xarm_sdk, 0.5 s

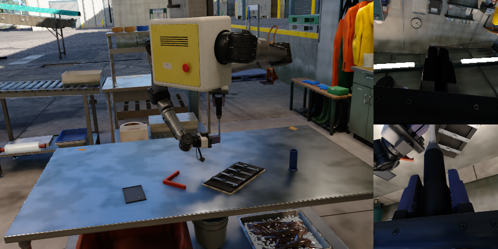R 301 99 358, -22 -15 -96, 57 -82 0, 34. L 293 106 167, 87 -50 -4, 50 87 0, 2. Base. Camera -1060 -1007 819, 68 67 -31, 69 -72 -5
right.set_servo_cartesian([300.7, 99.1, 358.2, -179.9, 15.2, 34.8])
right.set_gripper_position(312)
left.set_servo_cartesian([292.8, 105.6, 167.3, 173.6, 87.5, 143.8])
left.set_gripper_position(16)
base.move(0.0, 0.0, 0.0)

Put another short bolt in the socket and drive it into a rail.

right.set_servo_cartesian([300.7, 99.2, 361.5, -179.8, 15.1, 34.7])
right.set_gripper_position(3)
left.set_servo_cartesian([293.2, 105.5, 169.0, 172.1, 87.8, 142.3])
left.set_gripper_position(28)
